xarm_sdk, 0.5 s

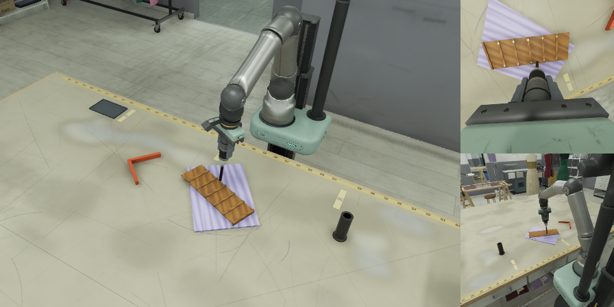R 536 -8 187, -4 -10 -99, -38 -92 11, 36. Base. Camera 1444 443 1030, -69 -33 -65, -47 88 5
arm.set_servo_cartesian([536.0, -8.3, 186.5, 174.0, -0.2, -22.4])
arm.set_gripper_position(280)
base.move(0.0, 0.0, 0.0)

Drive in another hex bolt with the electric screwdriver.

arm.set_servo_cartesian([534.4, -13.0, 188.9, 179.7, -0.1, -22.4])
arm.set_gripper_position(1)
